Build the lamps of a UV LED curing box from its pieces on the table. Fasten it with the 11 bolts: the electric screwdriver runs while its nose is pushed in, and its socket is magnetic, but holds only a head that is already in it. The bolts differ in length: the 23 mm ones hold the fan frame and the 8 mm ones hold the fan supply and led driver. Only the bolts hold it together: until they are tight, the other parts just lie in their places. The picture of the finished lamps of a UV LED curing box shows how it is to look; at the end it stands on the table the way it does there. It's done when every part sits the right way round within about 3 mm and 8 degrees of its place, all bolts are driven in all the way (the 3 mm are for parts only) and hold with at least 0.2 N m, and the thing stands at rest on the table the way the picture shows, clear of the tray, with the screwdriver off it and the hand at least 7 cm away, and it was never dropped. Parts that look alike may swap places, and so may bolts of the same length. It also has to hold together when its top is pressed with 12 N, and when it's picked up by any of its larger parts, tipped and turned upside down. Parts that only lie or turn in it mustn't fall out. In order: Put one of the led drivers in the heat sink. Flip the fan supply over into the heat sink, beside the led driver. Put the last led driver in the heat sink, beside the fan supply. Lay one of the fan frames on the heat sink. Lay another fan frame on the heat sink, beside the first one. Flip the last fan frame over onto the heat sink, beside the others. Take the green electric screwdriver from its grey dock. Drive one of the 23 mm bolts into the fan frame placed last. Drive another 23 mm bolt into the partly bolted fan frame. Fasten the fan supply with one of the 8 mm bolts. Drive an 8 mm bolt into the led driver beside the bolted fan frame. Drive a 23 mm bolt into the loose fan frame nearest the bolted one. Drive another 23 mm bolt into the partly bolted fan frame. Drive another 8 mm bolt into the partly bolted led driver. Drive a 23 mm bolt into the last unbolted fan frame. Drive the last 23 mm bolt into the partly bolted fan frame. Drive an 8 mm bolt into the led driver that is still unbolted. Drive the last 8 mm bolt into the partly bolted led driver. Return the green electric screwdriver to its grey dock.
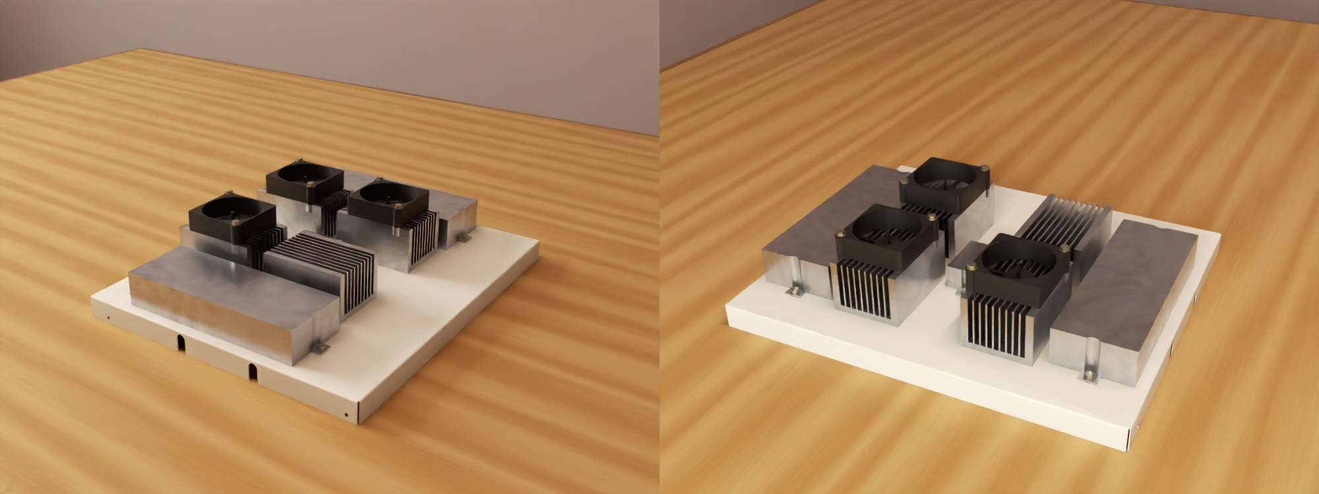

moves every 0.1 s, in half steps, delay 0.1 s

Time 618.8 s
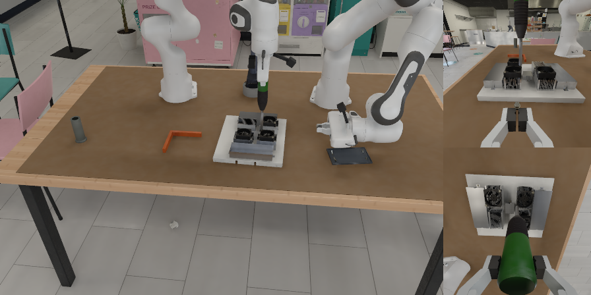C536 R530664576500600501486501401037e453573660 L580708566401501515515501599002e669607613

hold
hold
R498506501
hold
hold
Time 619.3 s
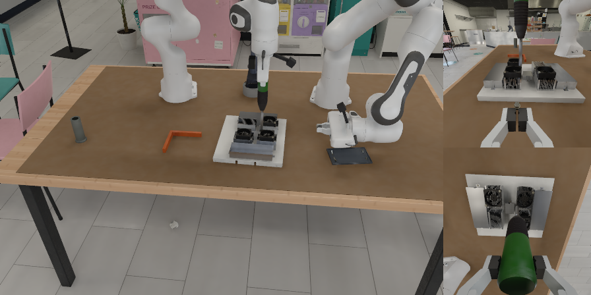C536 R530664576500600501486501401037e453574660 L580708566401501515515501599002e669607613

hold
hold
hold
hold
hold
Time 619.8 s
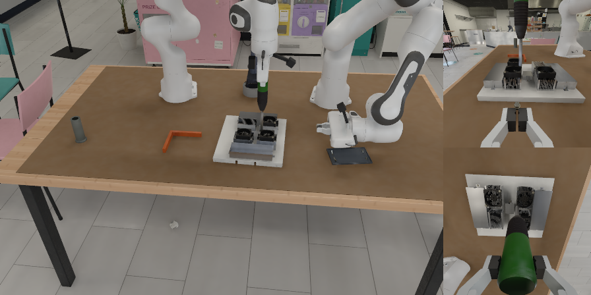C536 R530664576500600501486501401037e453573660 L580708566401501515515501599002e669607613

hold
hold
hold
hold
hold
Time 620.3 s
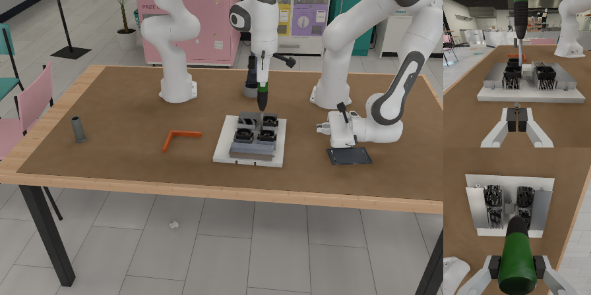C536 R530664576500600501486501401037e453573660 L580708566401501515515501599002e669607613

hold
hold
hold
R500506500
R500508500
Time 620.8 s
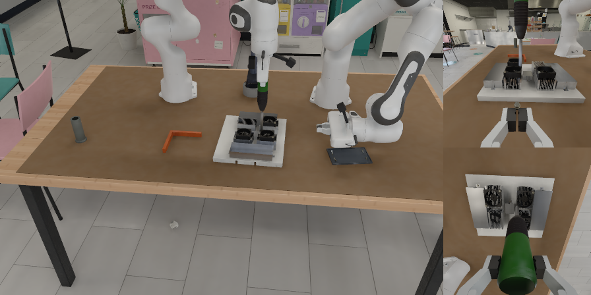C536 R530664576500600501486501401037e453573660 L580708566401501515515501599002e669607613

hold
R500508500
hold
hold
hold
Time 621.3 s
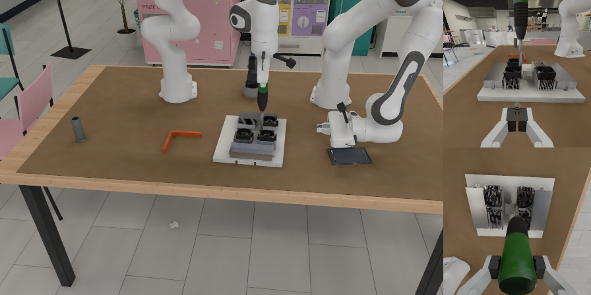C536 R530664576500600501486501401037e453574660 L580708566401501515515501599002e669607613

R498508501
R500508500
hold
hold
hold
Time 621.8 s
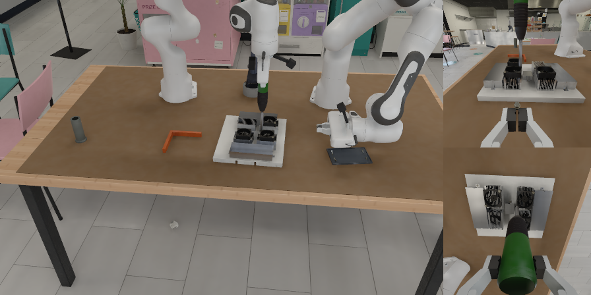C536 R530665576500600501486501401037e453574659 L580708566401501515515501599002e669607613

R499508503
hold
hold
hold
hold
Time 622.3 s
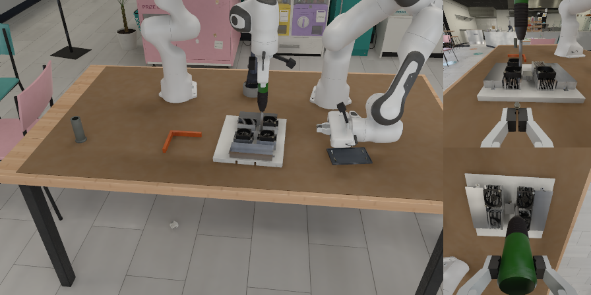C536 R530665577500600500487500401037e453574660 L580708566401501515515501599002e669607613

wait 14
R500506500
R500504500
R498500501
R498494501
R500490500
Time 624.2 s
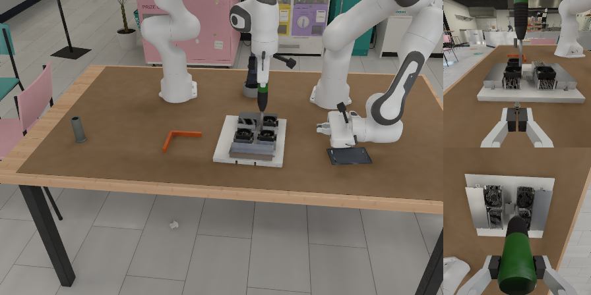C536 R530664576500600501486501401037e453574660 L580708566401501515515501599002e669607613

R503486501500502500500
R508478500500506500500
R518474497500510500500
R529480493500518500500
R541482491500526500500
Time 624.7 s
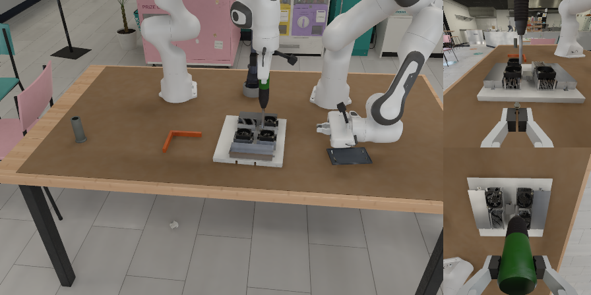C536 R532661576501600501482501402037e453573660 L580708566401501515515501599002e669607613

R551482488500532500500
R559484488500534500500
R559484488500536500500
R560484485499536498500
R560484485499536498500
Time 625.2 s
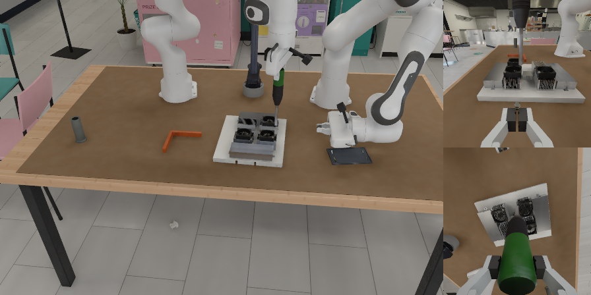C536 R545657573500600501454501411037e457578652 L580708566401501515515501599002e669607613

R559486488500536500500
R561484487500536500500
R561482487499536498500
R561484487499534498500
R559482488499534498500
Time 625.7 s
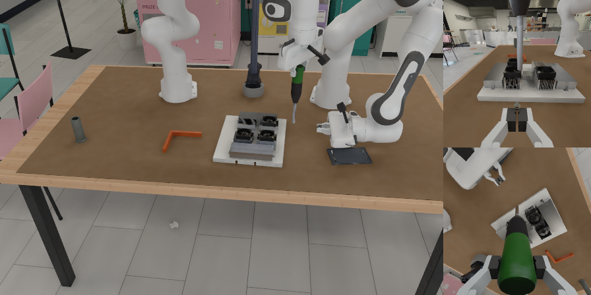C536 R561653570500600501427501432037e466586643 L580708566401501515515501599002e669607613

R559486488500536500500
R559486488500536500500
R553488490500532500500
R545486488497528499500
R533488492499520498500
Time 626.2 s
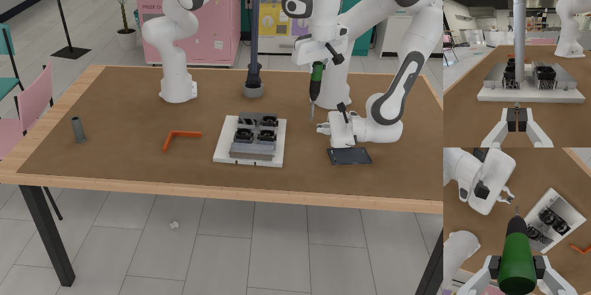C536 R576650567500600501409500459037e478597637 L580708566401501515515501599002e669607613

R520492496500512500500
R510496497500506500500
hold
hold
hold
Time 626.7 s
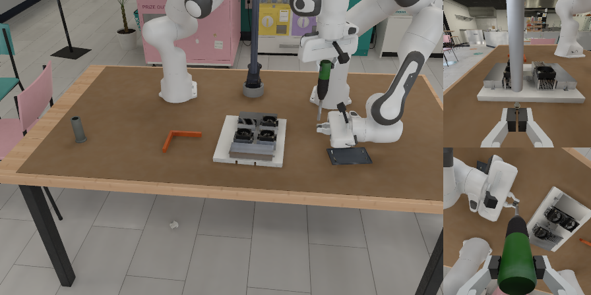C536 R581648565500600501405501469037e483602636 L580708566401501515515501599002e669607613

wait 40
R500498500
R500502500
R500506500
R500512500
R500512500
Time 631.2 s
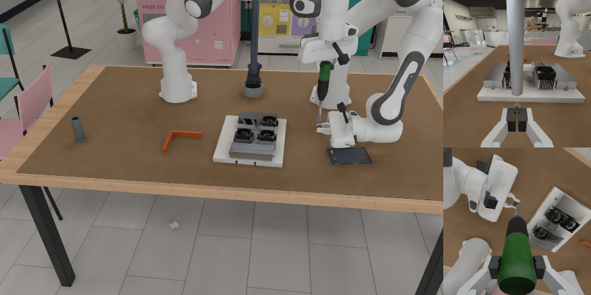C536 R581649565501600501405501469037e483602636 L580708566401501515515501599002e669607613

R498512501
R500508500 L500498500
R500506500
hold
hold
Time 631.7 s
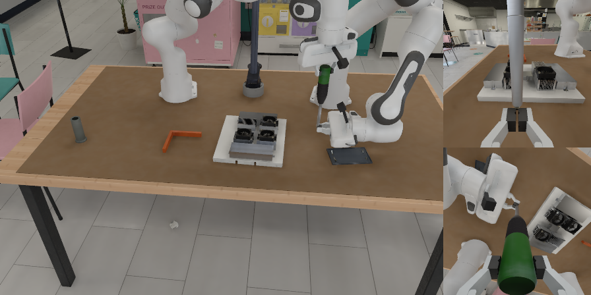C536 R581653565500600501405501469037e483602635 L580708566401501515515501599002e668607613

hold
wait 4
R500500500
R500502500
R500504500
R500502500
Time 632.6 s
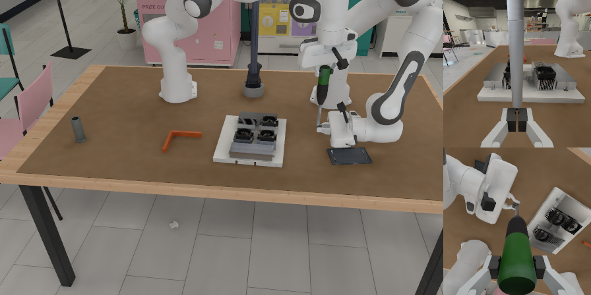C536 R581653565500600501405501469037e483602635 L580708566401501515515501599002e669607613

R500504500
R500504500
hold
hold
hold
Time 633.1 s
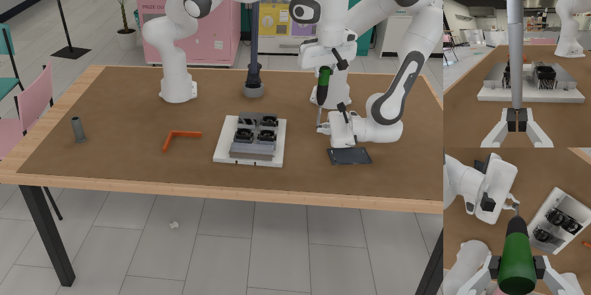C536 R581654565500600501405501469037e483602635 L580708566401501515515501599002e669607613

hold
hold
hold
hold
hold
